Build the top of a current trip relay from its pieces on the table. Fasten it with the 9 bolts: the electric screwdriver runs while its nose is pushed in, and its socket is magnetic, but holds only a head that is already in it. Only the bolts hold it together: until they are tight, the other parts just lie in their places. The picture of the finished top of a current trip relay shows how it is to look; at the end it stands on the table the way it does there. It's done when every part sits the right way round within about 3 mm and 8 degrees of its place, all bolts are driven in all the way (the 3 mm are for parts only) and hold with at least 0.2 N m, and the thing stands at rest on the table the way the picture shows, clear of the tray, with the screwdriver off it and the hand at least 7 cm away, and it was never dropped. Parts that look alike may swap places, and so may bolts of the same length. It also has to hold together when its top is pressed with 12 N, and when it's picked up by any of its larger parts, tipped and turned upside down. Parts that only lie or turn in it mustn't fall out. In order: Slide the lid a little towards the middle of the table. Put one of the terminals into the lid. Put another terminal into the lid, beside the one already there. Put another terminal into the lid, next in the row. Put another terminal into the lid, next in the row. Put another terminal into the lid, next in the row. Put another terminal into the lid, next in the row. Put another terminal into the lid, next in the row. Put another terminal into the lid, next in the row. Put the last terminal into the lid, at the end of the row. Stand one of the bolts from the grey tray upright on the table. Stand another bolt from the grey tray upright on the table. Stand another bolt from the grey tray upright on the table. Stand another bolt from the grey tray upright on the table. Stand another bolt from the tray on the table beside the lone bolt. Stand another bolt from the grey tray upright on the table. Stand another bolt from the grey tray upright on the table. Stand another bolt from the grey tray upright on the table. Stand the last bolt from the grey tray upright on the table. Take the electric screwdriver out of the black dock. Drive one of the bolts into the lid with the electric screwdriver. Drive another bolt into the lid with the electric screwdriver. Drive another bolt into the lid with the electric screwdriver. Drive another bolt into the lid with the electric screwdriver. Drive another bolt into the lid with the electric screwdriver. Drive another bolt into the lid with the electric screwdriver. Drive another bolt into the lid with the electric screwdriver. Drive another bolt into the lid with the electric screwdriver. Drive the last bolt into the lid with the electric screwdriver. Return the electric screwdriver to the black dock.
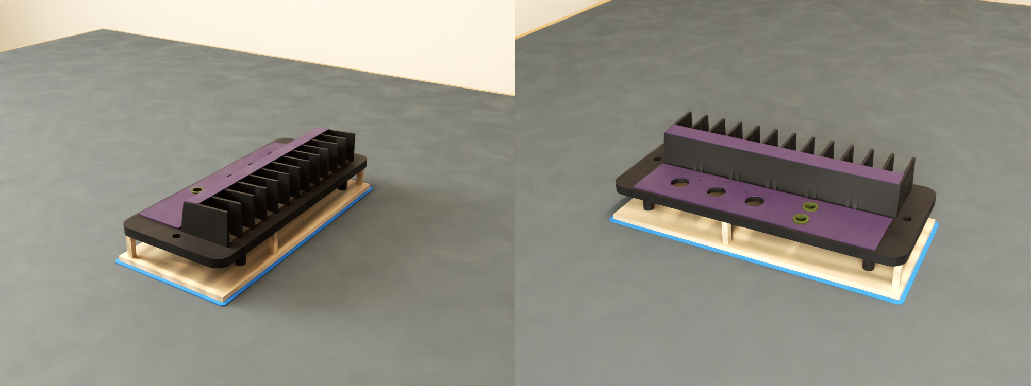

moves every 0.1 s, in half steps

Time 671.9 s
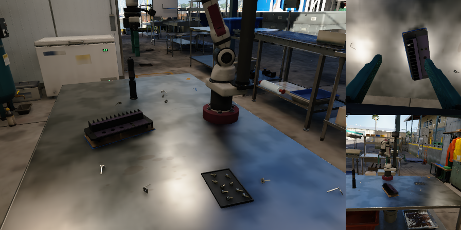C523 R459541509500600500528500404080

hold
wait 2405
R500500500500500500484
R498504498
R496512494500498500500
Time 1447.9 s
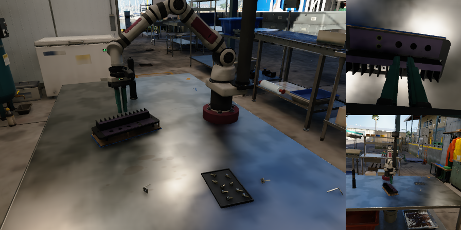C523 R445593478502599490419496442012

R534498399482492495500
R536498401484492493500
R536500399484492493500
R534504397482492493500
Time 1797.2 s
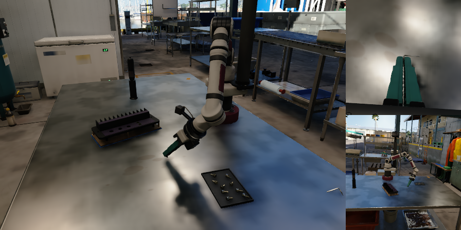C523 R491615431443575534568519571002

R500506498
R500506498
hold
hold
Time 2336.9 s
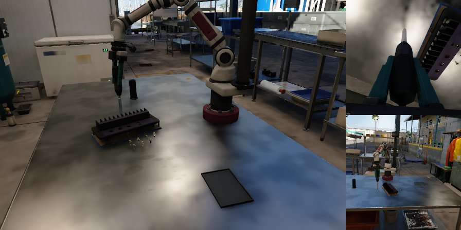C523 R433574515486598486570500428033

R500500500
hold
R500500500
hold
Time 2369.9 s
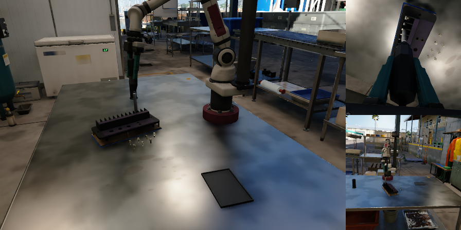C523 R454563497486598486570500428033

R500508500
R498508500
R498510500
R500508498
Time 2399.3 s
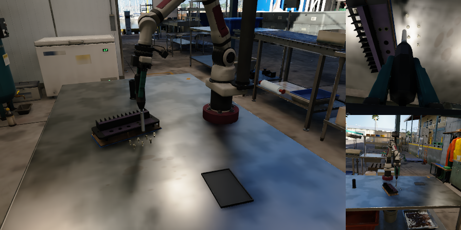C523 R466571465482598492542500409033

R516504491500468500500
R514504493500470500500
R510506494500476500500
R508508496500484498500
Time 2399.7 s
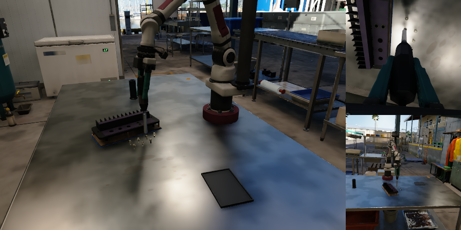C523 R468573464484598488559500419033

R504508498500490498500
R502506500500496500500
R500504500
R500502500
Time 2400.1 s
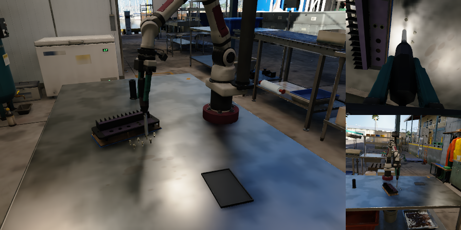C523 R469575464485598488562500421033

R500500500
R500500500
R500500500
R500500500
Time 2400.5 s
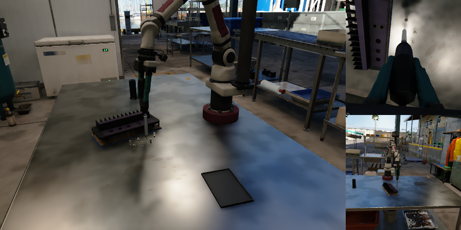C523 R469575464485598488561500421033

hold
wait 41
R500500500
R500502500
R502502500
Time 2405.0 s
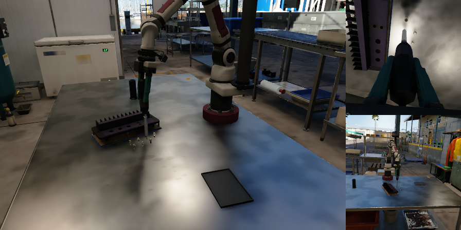C523 R469576463485598488561500421033

R500502500
R500502500
hold
R500500500
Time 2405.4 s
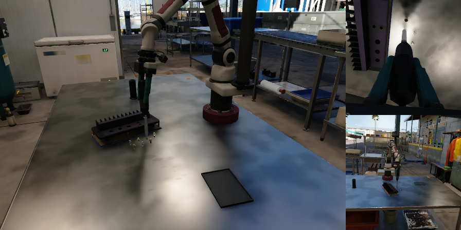C523 R469577463485598488561500421033

hold
hold
hold
hold
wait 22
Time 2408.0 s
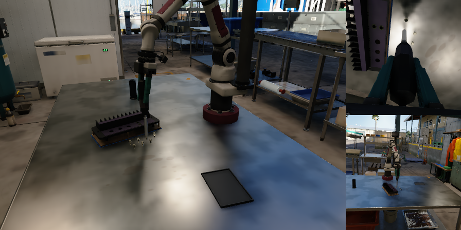C523 R469577463485598488561500421033

hold
hold
hold
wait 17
R502496500
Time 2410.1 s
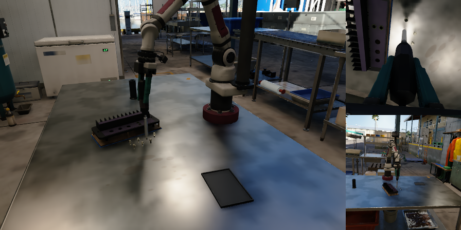C523 R469577463485598488561500421033

R502492500
R500484500
R498474502
R496464508
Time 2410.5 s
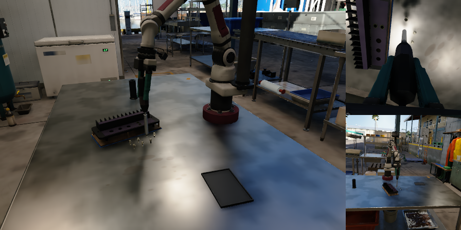C523 R469573464485598488561500421033

R489458520
R479458537
R468456553
R462458563502500500500
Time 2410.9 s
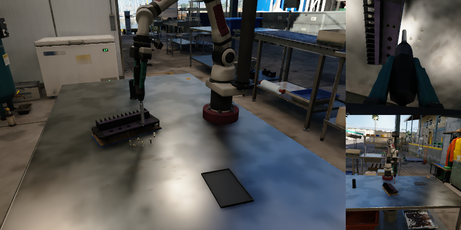C523 R464564473485598487562499421032

R459460570
R459466570
R462474565
R466482555
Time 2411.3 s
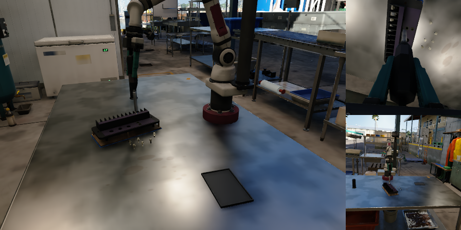C523 R456558485486598488562499421033

R472490545
R477498537
R483506527
R489512518
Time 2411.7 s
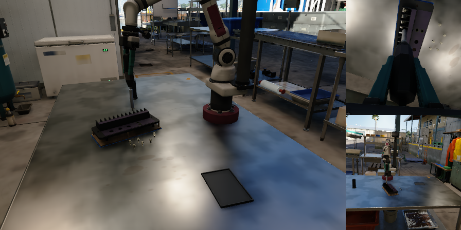C523 R451558494485598488562500421033

R494514510
R500514504
R500512500
R500508500
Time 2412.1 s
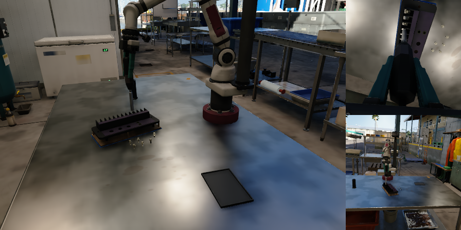C523 R451561495485598488561500421033

R500506500
R500504500
hold
hold
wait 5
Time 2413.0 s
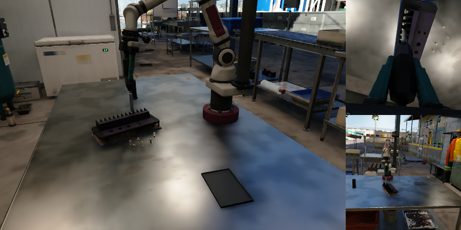C523 R450562495485598488562500421033

hold
hold
hold
hold
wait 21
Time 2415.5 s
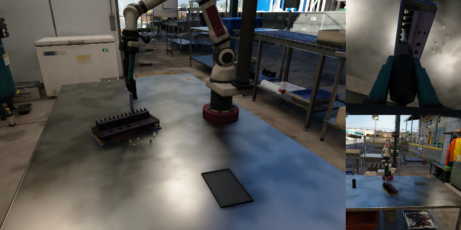C523 R450562495485598488562500421033

hold
hold
hold
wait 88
R500500498
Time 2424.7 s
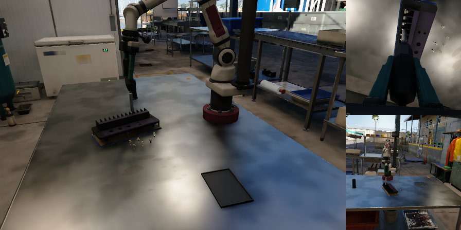C523 R450562495485598488562500421033

hold
R498502498
R498506500
R498508500
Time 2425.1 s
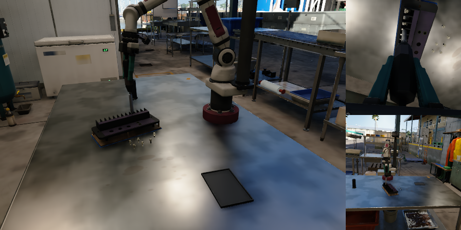C523 R450564495485598488562500421033

R500508500
R500508502
R500508502
R500508500
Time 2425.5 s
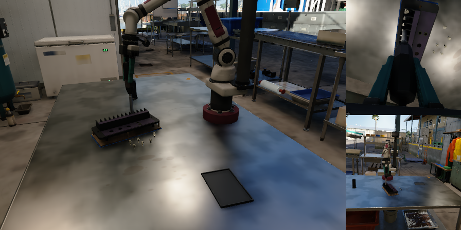C523 R450566495485598488562500421033

R500506500
R500504500
R500502500
R502502500
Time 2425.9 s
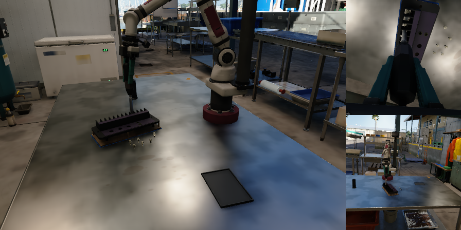C523 R450567495485598488562500421033

R502504500
R500506500
R500506500
R500508500
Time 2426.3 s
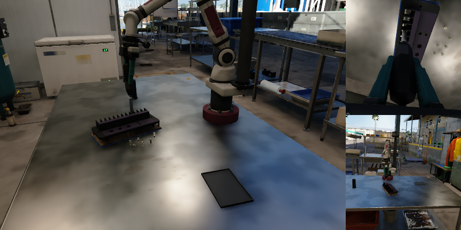C523 R450567495485598488562500421033

R500510500
R498508500
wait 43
R500500500
R500504500
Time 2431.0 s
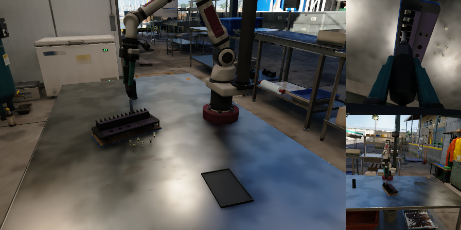C523 R450569495485598488562500421033

R500506500
R500508500
R500508500
hold
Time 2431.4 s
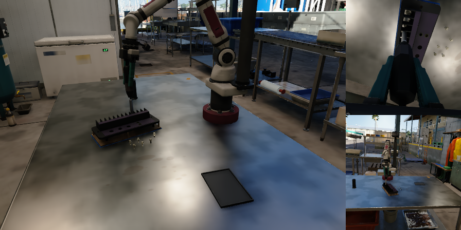C523 R450570495485598488561500421033

hold
hold
hold
R500506500
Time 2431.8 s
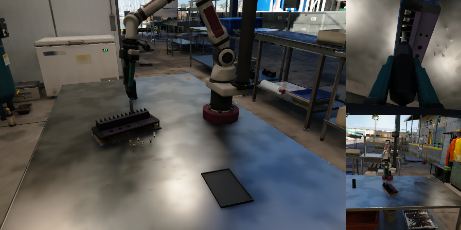C523 R450570495485598488561500421033

hold
hold
R500506500
hold
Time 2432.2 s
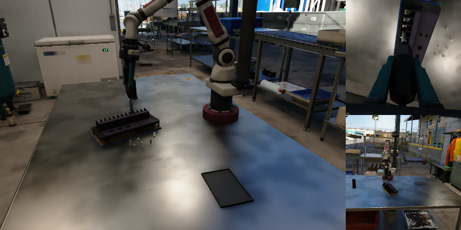C523 R450570495485598488562500421033

hold
R500506500
hold
hold
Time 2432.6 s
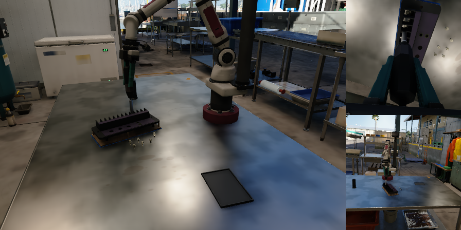C523 R450570495485598488562500421033

R500506500
hold
hold
hold
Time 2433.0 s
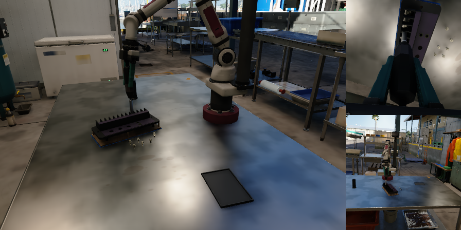C523 R450571495485598488562500421033

R500506500
hold
hold
hold
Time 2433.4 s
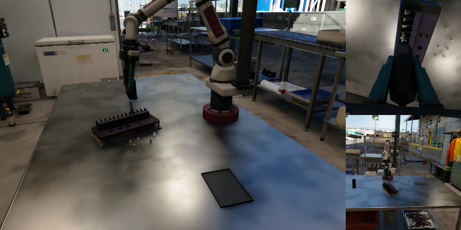C523 R450571495485598488561500421033

hold
R500506500
hold
R500506500
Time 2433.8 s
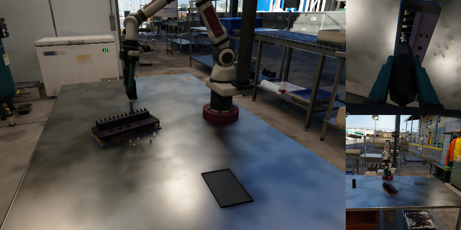C523 R450571495485598488562500422033

hold
hold
hold
hold
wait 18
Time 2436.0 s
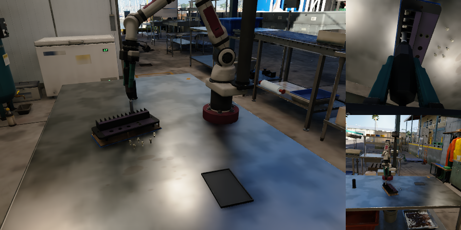C523 R450571495485598488561500421033

hold
hold
hold
hold
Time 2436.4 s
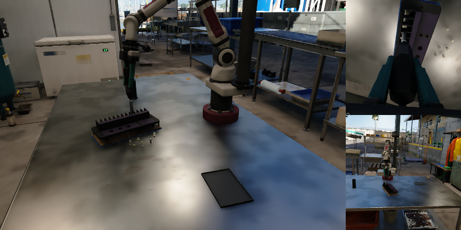C523 R450571495485598488561500421033

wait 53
R500504500
R500500500
R500494500
R500486500
R500474500
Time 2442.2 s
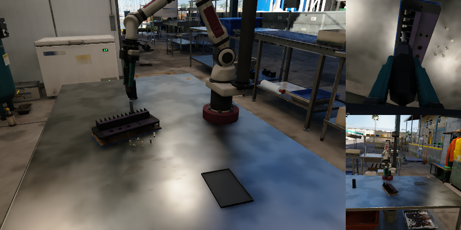C523 R450570495485598488561500421033

R500458500
R504456492500504500500
R507460474500508500500
R512476451500512498500
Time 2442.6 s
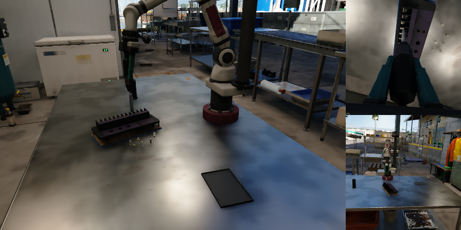C523 R450562493485598489560500420033

R519496429500516500500
R523512421500520500500
R523518425498520500500
R521518433498516500500
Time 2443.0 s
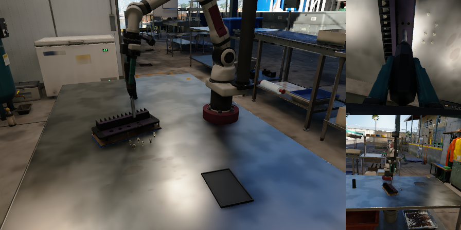C523 R455563477483598492547501412033

R518518443498512500500
R514518453498510500500
R511516466498508500500
R509516474496506500500
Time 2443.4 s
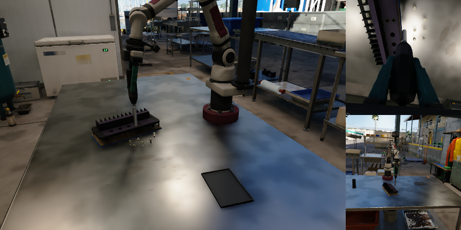C523 R458567467482598493541501409033

R507516480
R503512486
R502508492
R502506494
